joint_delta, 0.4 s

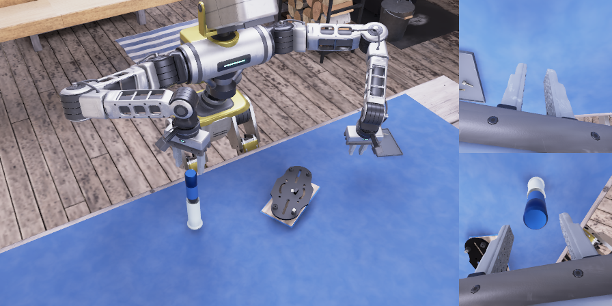R joints 117 68 -100 119 -74 98 107, 361 -277 1013, 0 0 -100, -82 -57 -1, 58. L joints 100 56 -120 99 96 -83 14, 395 321 830, -23 12 -96, -45 -89 0, 23. Torso joints 366. Base. Camera 1171 -601 1854, -65 36 -68, 48 88 0

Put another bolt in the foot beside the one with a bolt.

R498501492504495492500500 L480547464356587445529503 T505 B500500500
